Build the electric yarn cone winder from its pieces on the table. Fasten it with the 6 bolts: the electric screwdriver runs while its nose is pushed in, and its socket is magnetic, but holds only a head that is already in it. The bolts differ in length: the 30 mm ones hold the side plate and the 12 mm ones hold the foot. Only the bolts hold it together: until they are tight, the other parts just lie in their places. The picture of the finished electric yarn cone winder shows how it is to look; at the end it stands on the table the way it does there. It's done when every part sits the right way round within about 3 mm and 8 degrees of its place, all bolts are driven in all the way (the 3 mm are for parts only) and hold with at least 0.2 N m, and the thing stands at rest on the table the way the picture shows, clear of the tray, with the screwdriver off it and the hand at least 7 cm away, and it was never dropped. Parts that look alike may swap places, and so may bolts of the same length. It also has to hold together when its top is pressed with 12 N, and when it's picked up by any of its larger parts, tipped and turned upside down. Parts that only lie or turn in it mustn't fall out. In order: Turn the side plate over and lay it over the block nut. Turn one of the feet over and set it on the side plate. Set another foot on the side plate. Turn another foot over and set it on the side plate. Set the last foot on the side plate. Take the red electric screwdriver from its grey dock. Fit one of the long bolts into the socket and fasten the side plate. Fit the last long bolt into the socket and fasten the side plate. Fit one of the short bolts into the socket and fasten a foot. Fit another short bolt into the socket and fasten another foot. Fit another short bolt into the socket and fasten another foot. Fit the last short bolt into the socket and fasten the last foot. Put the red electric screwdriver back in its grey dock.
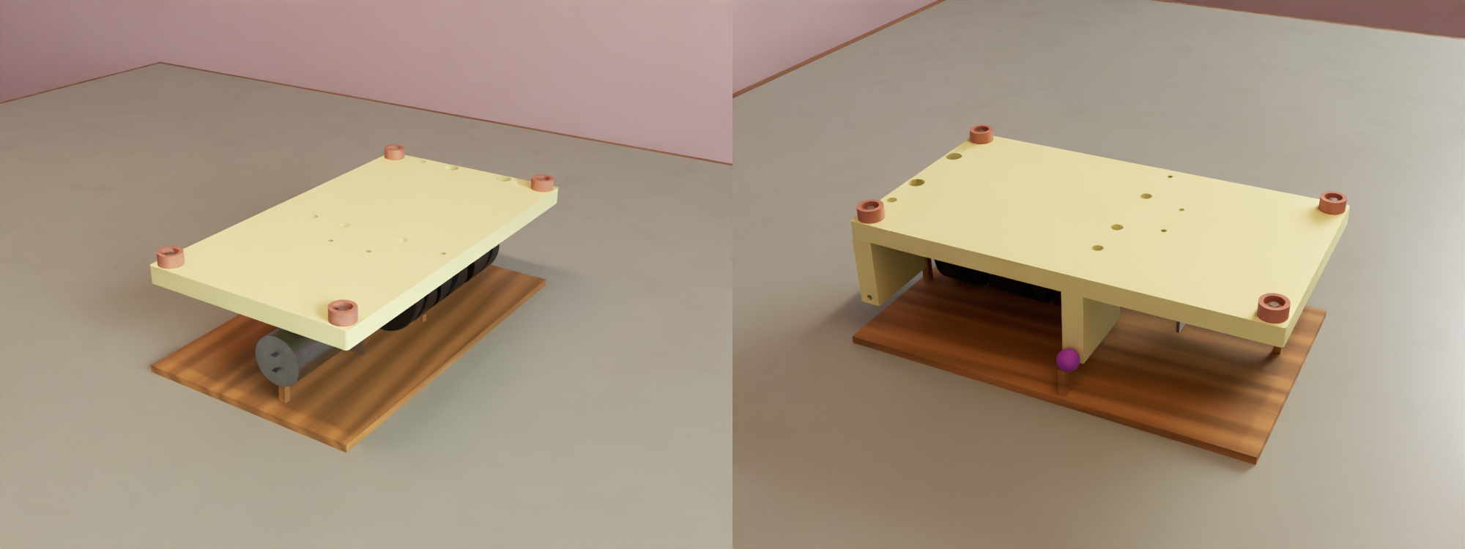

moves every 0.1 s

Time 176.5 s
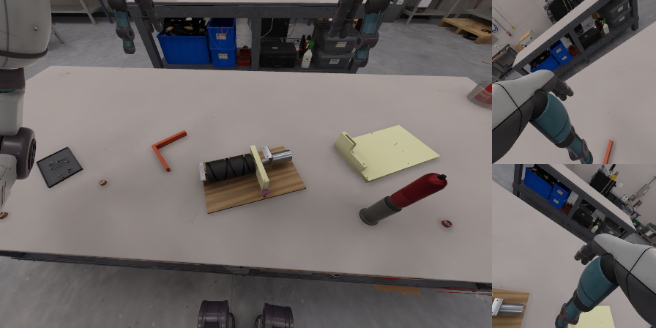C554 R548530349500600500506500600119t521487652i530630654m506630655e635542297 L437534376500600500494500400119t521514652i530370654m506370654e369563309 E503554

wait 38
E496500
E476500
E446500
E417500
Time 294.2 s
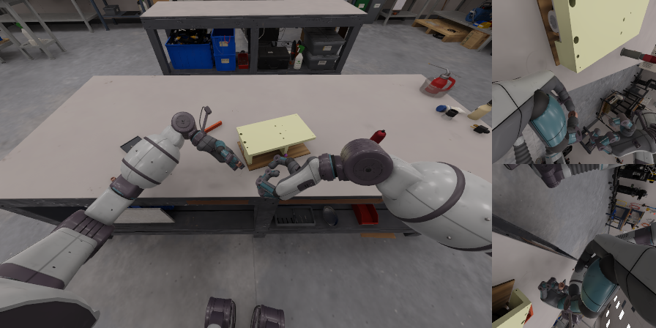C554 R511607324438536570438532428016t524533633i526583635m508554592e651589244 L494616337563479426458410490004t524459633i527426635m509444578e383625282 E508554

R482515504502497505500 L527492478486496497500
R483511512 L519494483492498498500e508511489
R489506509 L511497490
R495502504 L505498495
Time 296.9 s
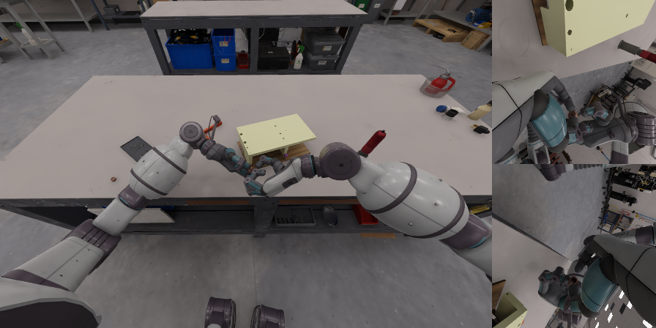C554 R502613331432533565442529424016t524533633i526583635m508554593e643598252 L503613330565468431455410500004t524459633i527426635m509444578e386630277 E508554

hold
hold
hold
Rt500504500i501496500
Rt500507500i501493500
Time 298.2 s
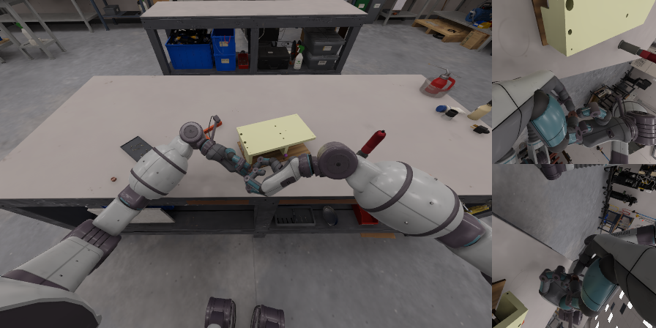C554 R501613332432533565442529424004t524540632i527575634m508554587e642599253 L503613330565468431456410500004t524459633i527426635m509444578e386630277 E508554

Rt500502500m500500496
Rt500503500i500498500
Rm500501498
Ri500498500
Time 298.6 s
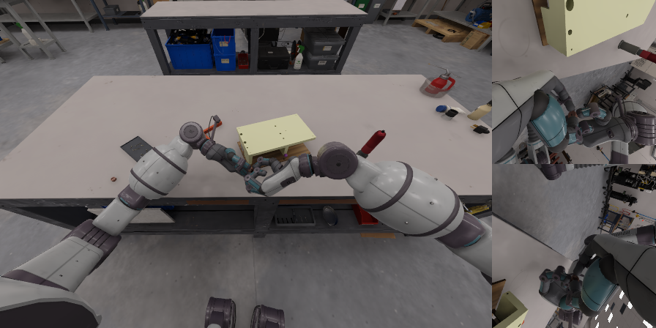C554 R501613332432533565442529424003t524540633i527574635m508554583e642599253 L503613330565468431456410500004t524459633i527426635m509444578e386630277 E508554

Rt500503499
Ri500497499
Rt500504499
hold
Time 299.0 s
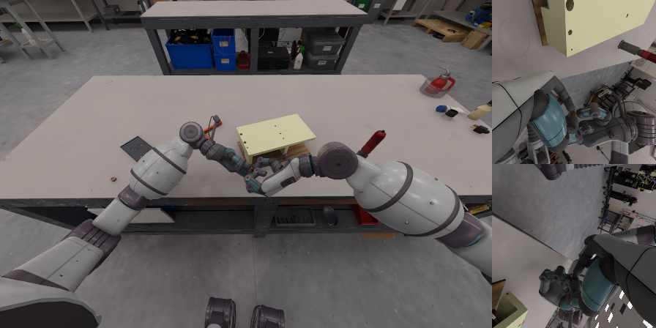C554 R501613331432533565442529424003t524540633i527574635m508555582e642599252 L503613330565468431456410500004t524459633i527426635m509444578e386630277 E508554

hold
hold
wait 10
Rt501504499
hold
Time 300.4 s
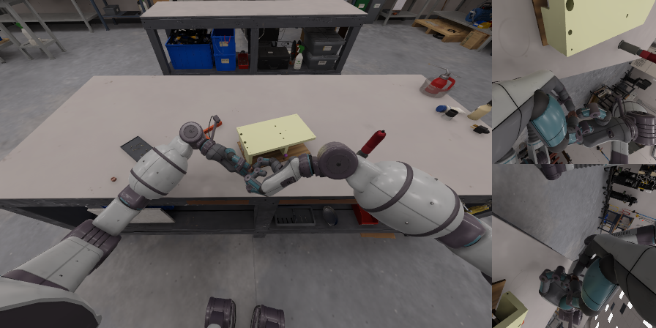C554 R501613331432533565442529424003t524541633i527574635m508555582e642599252 L503613330565468431456410500004t524459633i527426635m509444578e386630277 E508554

hold
hold
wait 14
Lt501497499i501503499
Lt500499500i500501500
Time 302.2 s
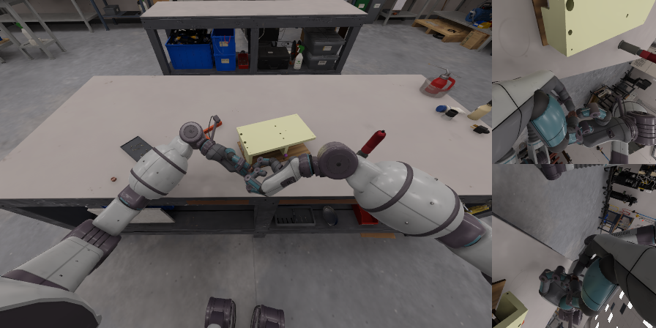C554 R501613331432533565442529424003t524541633i527574635m508555582e642599252 L503613330565468431456410500004t524459633i527426635m509444578e386630277 E508554

Lt500501500i500499500
hold
Rm500500501 Lt500501500i500499500
Lt500501500i500499500
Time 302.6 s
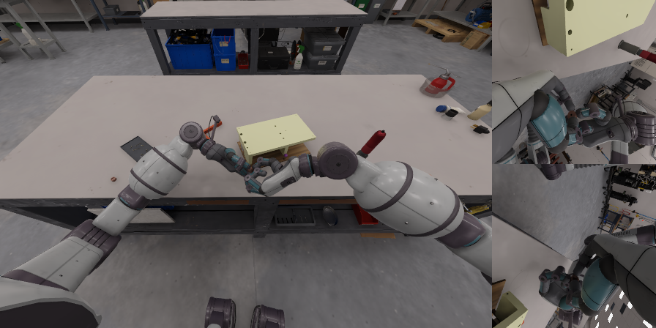C554 R501613331432533565442529424003t524541633i527574635m508555583e642599252 L503613330565468431455410500006t524461633i527425635m509444578e386630277 E508554

Lt500503500i499497500
Lt501508502i499492500m500501504
Lt501508501m500502509
Ri501496498 Lt500504500m500502509
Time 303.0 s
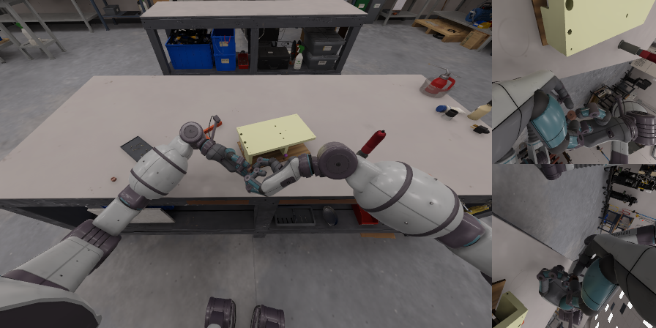C554 R501613332432533565442529424003t524541633i527574635m508555583e642599253 L503613330565468431455410500016t524468634i526417635m509446584e386630277 E508554

Rt501504498m500501498 Lm500501509
Rt501505498i501495498m500501497 Lm500500506
hold
Rm500500498
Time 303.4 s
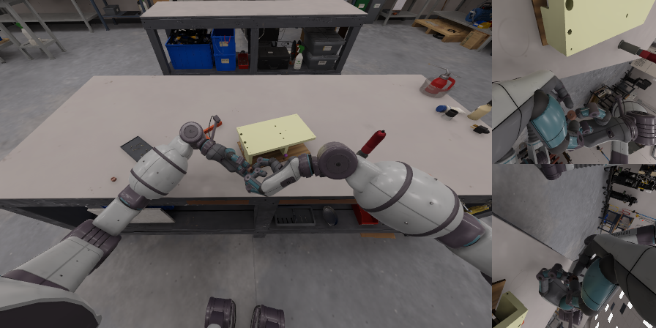C554 R501613332432533565442529424003t525541633i527574635m508556581e642599253 L503613330565468431455410500016t524468633i526416635m509446592e386630277 E508554

Rm500500498 L499500501m500500501
L496502504
R501500499 L491504508
R504499496 L482506515501500500500
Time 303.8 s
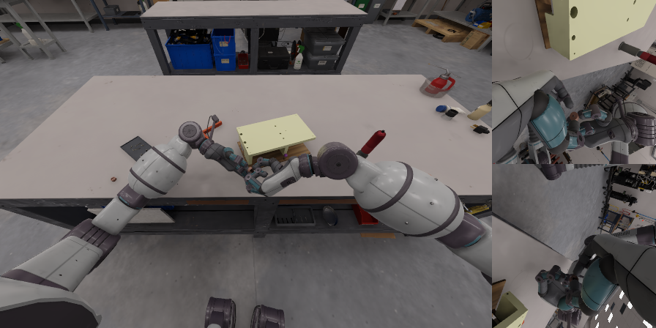C554 R501613331432533565442529424003t525541633i527574635m508556579e642599252 L500614332565468431456410500016t524467633i526416635m509446592e386629277 E508554

R509497494 L472508519504501500500
R517495498497504499500 L460507517511504501500
R524494507492508498500 L452505510517507501500
R525494522488513497500 L448503504522508501500
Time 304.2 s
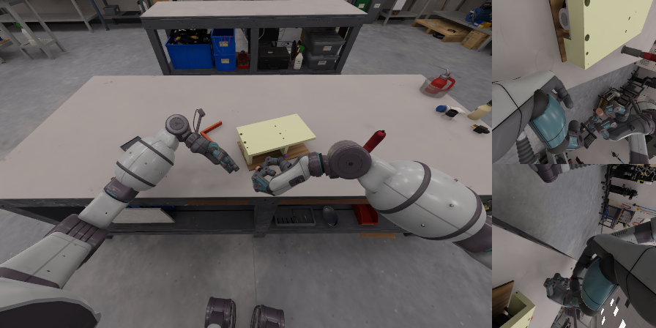C554 R509611332437539567437525427003t525541633i527574635m508556579e646595249 L484617337561480423456411487016t524467633i526416635m509446593e379624279 E508554

R523496536485516496500 L448505501523508501500
R521497545483518495500 L448502499524509501500
R521498547483519495500e495489527 L448499499524509501500
R523499547483519495500 L447498498524509501500
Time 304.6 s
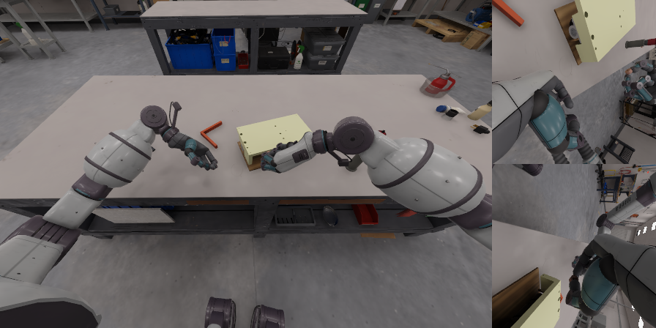C554 R519611350458558569421514440003t525541633i527574635m508556579e645591257 L462619337552509415454419464016t524467633i526416635m509446593e367616276 E508554

R524499548483519496500 L447500497523509502500
R524498548483518496500t500505498 L445502497523509502500
R524498547483517496500 L444502499523509502500
R522500545483517496500e488487530 L444503501523509502500
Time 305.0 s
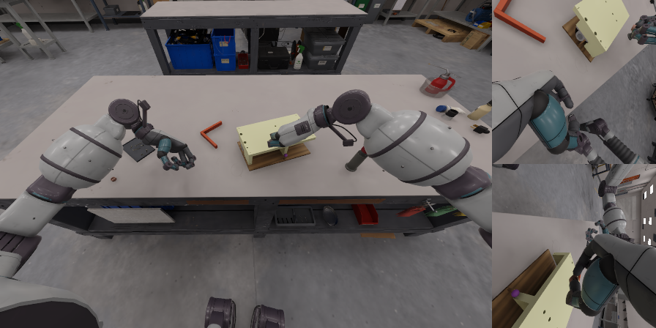C554 R530612368477576560409506458003t524541633i527574635m508555579e641587268 L439621336541538417450433445016t524467633i526416635m509446593e354606268 E508554

R521502543484516497500 L446504502523509502500e475479476
R521501543485516497500 L447505502523510503500
R521500543485515498500 L449505501523510503500
R521499543485514498500 L449503502523509504500
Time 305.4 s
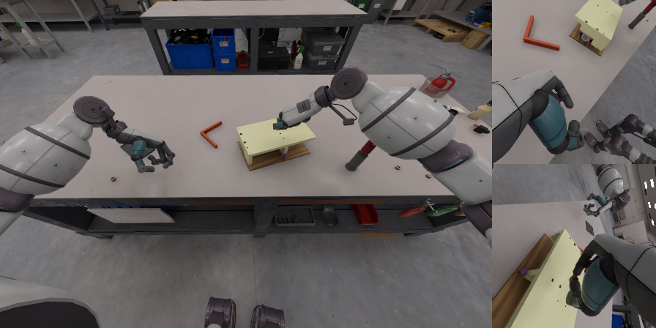C554 R539612385490589545403501478003t524541633i527574635m508555579e635583280 L418624338529565429444452433016t524467633i526416635m509446593e344597258 E508554

R522501542485513498500e482487529 L450505502523509504500
R521501540486513499500 L449504502523509504500e487488467
R521501540486513499500 L449505502522510504500
R520501537487512499500 L447506502522509505500
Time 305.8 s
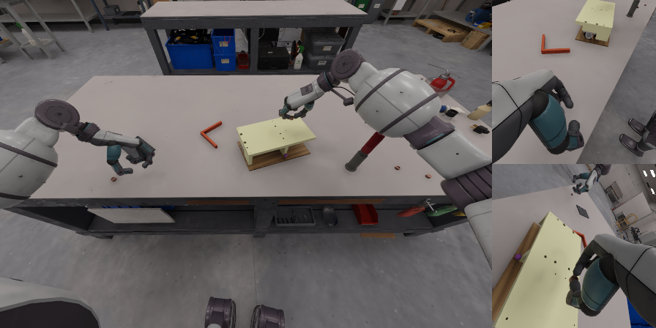C554 R548614400497596527400499495003t524541633i527574635m508555579e627578292 L396627340517585451437471428016t524467633i526416635m509446593e338592245 E508554

R519500535488511499500 L446508502522509506500
R518500534488511500500 L447509504522509506500
R516501534488511500500 L448510506522510506500
R516504534488510499500 L448510507522510506500
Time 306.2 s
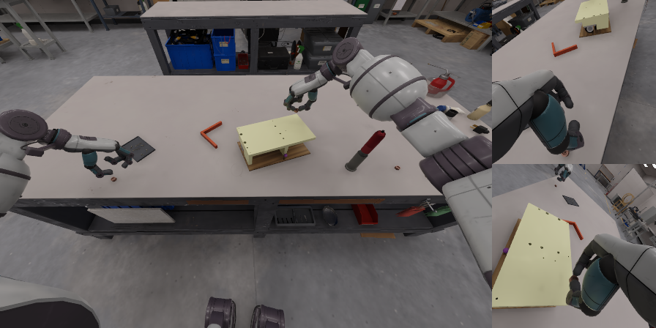C554 R555614413499600509401498510003t524541633i527574635m508555579e617574303 L374631343506597478430489430016t524467633i526416635m509446593e339595231 E508554

R515507533489509499500e470482528 L449511505521509505500
R511517523493507499500 L457518502517507504500
R506525511497504499500 L469525499512505504500
R503525502 L485524499
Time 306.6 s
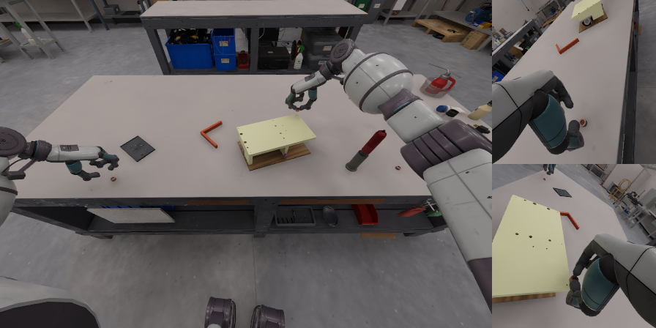C554 R559621420500600499402500518003t524541633i527574635m508555579e607570311 L358638344500600500424500435016t524468633i526416635m509446593e343602222 E508554

R502517500 L496518500502501501500
R501509500 L501510501
hold
R499500500500500499500 L500501500
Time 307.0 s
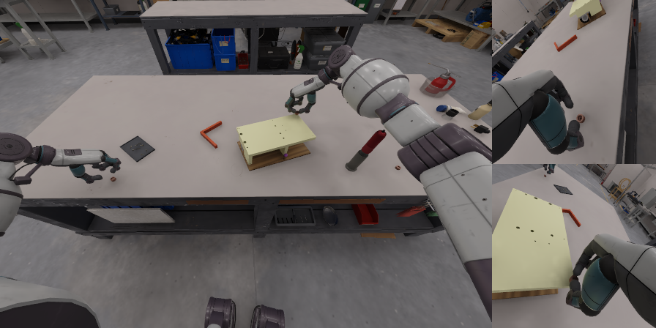C554 R560624420500600500402500518003t524541633i527574635m508555579e607572311 L358642345500600500424500435016t524468633i526416635m509446593e345604221 E508554

hold
hold
hold
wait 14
R500501500 L501503500
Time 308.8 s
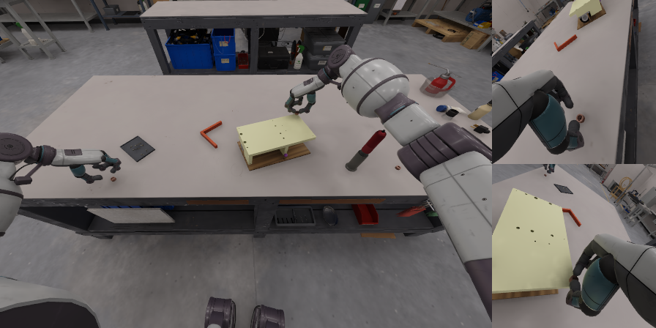C554 R560624420501600500402501518003t524541633i527574635m508555579e607572311 L358642345500600500424500435016t524468633i526416635m509446593e345604221 E508554

R499502499 L502508499
R499503499 L502514499
R499504500 L502516499
R499504500 L501516499
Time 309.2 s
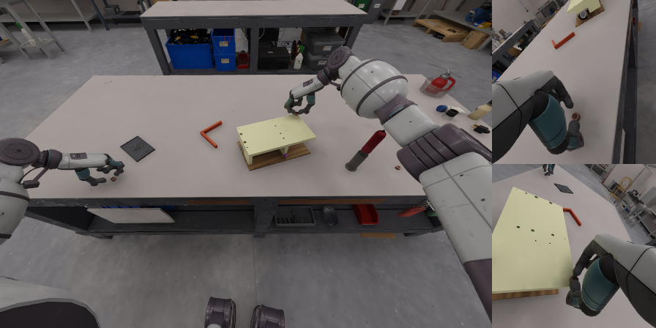C554 R559625420501600500402501519003t524541633i527574635m508555579e607572311 L359648344500600500424500435016t524468633i526416635m509446593e346606221 E508554

R499504500 L500513499
R500503500t501504498 L500509499t500496500i500503500
R500503500 Lt500493500i500507500
R500503500 Lt500490500i501510500
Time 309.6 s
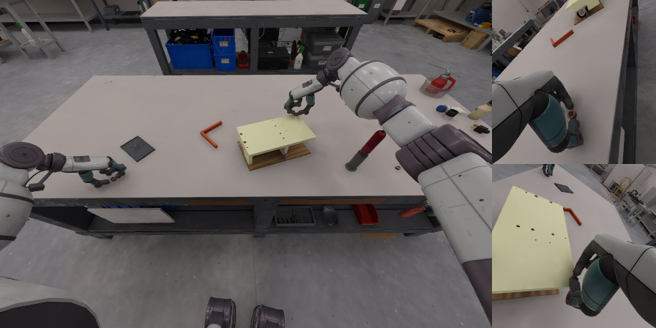C554 R559626420501600500402501519003t525541633i527574635m508555579e606573311 L359650344500600500424500435009t524463633i526421635m509446593e347607220 E508554

Lt500501500i500500499
Lt500500499i500501499m500500498
Lt501499498i501502499m500501496
Lt501496498i501504499
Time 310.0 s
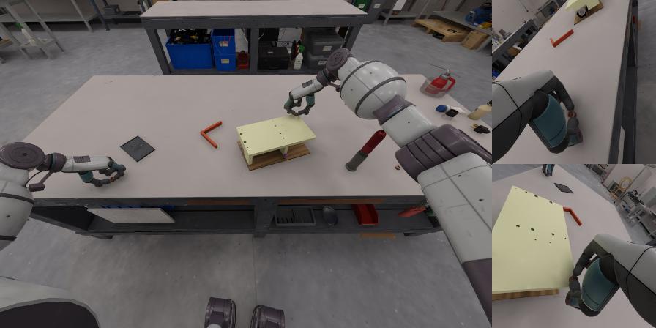C554 R559626420501600500402501519003t525541633i527573635m508555579e606573311 L359651344500600500424500435005t524461632i527424634m509446590e347607220 E508554

Lt500496499i500503499m500500496
Lt500496499i500503499m500500496
Lm500500496
Lm500500496
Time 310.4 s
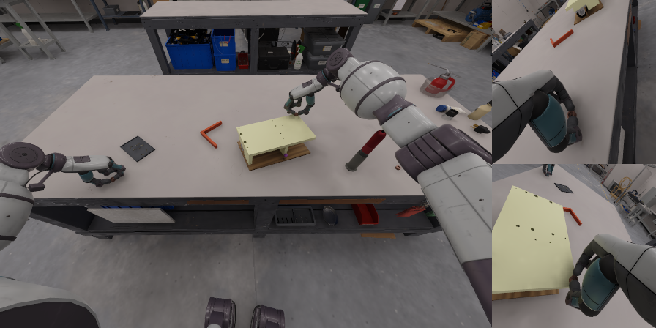C554 R559626420501600500402501519003t525541633i527573635m508555579e606573311 L359651344500600500424500435003t524459632i527425634m509447585e347607220 E508554

Li500504499m500500496
Lm500500496
Lm500499497
Rt500503499i500497499 L500499500t501496499i501504499m500499498
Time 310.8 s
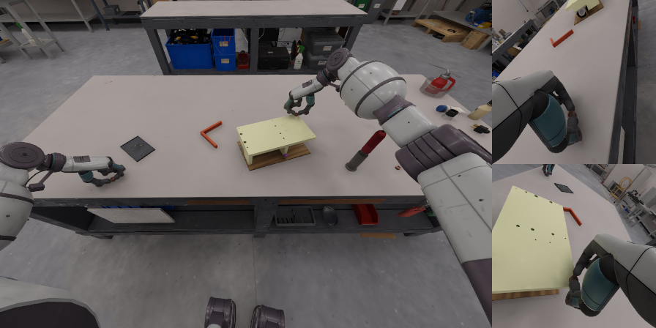C554 R559626420501600500402501519003t525541633i527573635m508555579e606573311 L359650344500600500424500435003t524459632i527425634m509446580e347607220 E508554

Rt500501500i500499500 L500495500m500499498
R500501500t500499500i500501500 L500492500m500498498
L501490501t500496499
Rt500498500i500502500 L501491501t500496499i500504498
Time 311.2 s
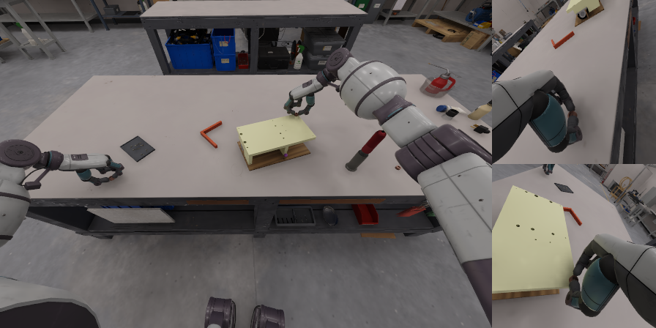C554 R559626420501600500402501519004t525540633i527574635m508555579e606573311 L359647344500600500424500435003t525459633i527426635m509444578e346606220 E508554

Rt500498500i500502500 L500494501
Rt500495500i499504500 Li500505498
Rt500494500i499507500m500499506 Li501505498
Rm500500507 Lt500495498
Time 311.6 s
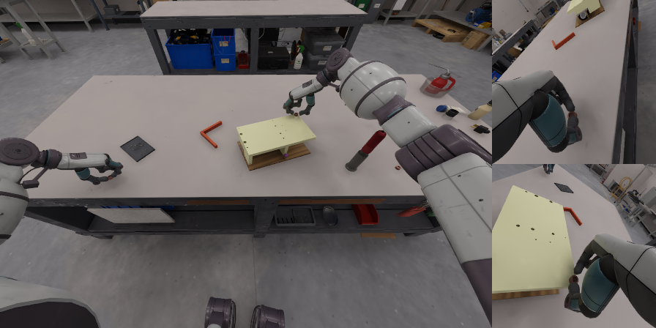C554 R559626420501600500402501518012t525535633i526580635m508555582e606573311 L359646344500600500424500435003t524459633i527426635m509444578e346606220 E508554

Rt500498500m500500507
Ri500502501m500500507
Rm500500506
Rm500499505
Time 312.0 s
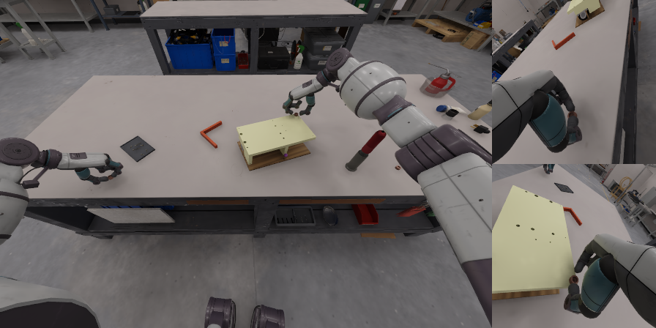C554 R559626420501600500402501518014t525534633i526582635m508555591e606573311 L359646344500600500424500435003t524459633i527426635m509444578e346606220 E508554

Rm500500503
hold
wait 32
Lt501495498
hold
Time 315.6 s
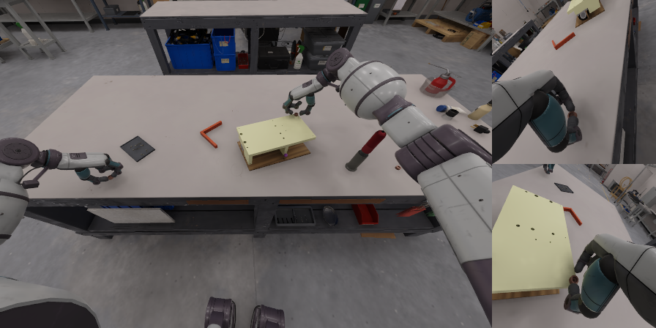C554 R559626420501600500402501518014t525534633i526582635m508555593e606573311 L359646344500600500424500435003t524459633i527426635m509444578e346606220 E508554

R500498500 L500498500
R500493500 L500493500
R502486500500501500500 L504485501
R508477497500502500500 L514477502499499500500
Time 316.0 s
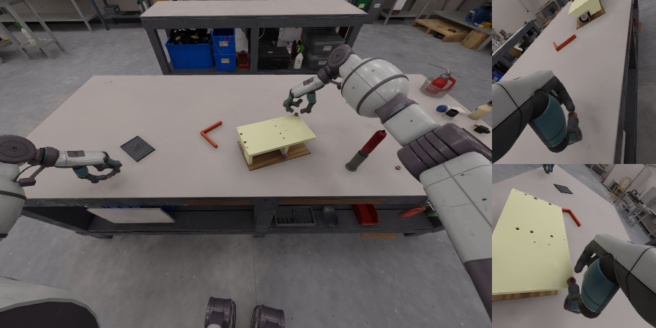C554 R560623420501600500402501519014t525534633i526583635m508555593e607572311 L360642344500600500424500435003t524459633i527426635m509444578e345605221 E508554

R518474492500504501500e522490489 L527474503497498500500
R532483483501507501500 L542478503495497500500
R544496477501510501500 L552485503494497500500e498497515
R549506473500511501500 L556489503494496499500
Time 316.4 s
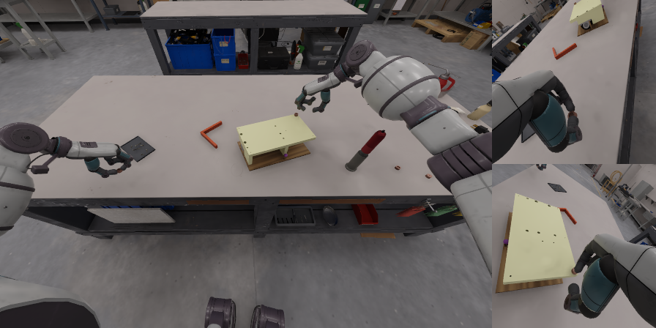C554 R573617413501600501404500530014t525534633i526583636m508555593e619571303 L377635345500600493427495432003t524459633i527426635m509444578e343603225 E508554

R549506474500511502500 L556490504494496499500
R547508474500511501500 L556492504493496499500
R547508475500511501500e536503460 L558492505494496499500
R549508475500511501500 L559490505495497499500
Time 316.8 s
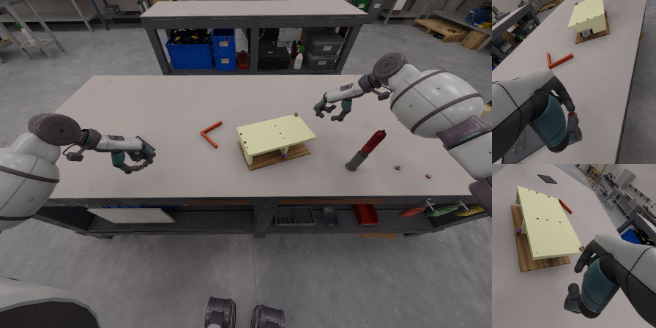C554 R592620403500600501410499544014t525534633i526583636m508555593e635573287 L400631346501599484431489429003t524459633i527426635m509444578e342600235 E508554

R551508474500511501500 L559489505496497498500e506503533
R550507474501512501500 L558489505496497498500
R549507474501512501500 L557490506497497499500
R550508474500511501500 L556491508e518514538
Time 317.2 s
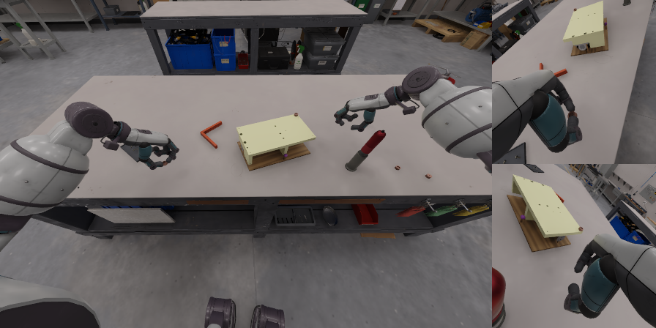C554 R612623392499600502419498558014t525534633i526583636m508555593e646574270 L424627348502598479433486427003t524459633i527426635m509444578e345602249 E508554

R551508475500511501500t500499500i500501500 L556490509500498499500
R551510474500511500500 L556490507501498499500
R549510472500512500500e520491461 L554489506
R548508471500512500500 L554489506503499500500
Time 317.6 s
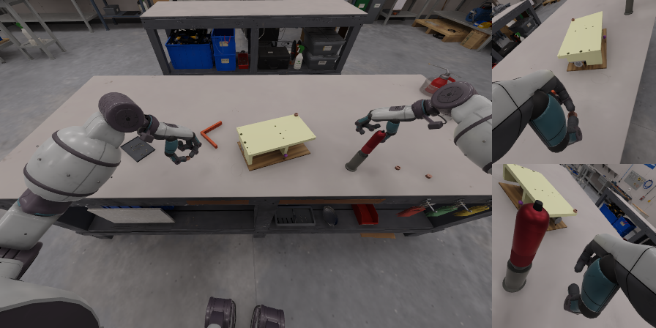C554 R632627381499600502429497571016t524533633i526583636m508555593e654572255 L446623351503598480435486425003t524459633i527426635m509444578e355609264 E508554

R549505472500512500500 L555489508504499500500
R549507473499512500500 L555491508505499500500e537520535
R549507473499512500500 L555492507505500500500
R547507473499512500500e512485469 L555493507506500501500
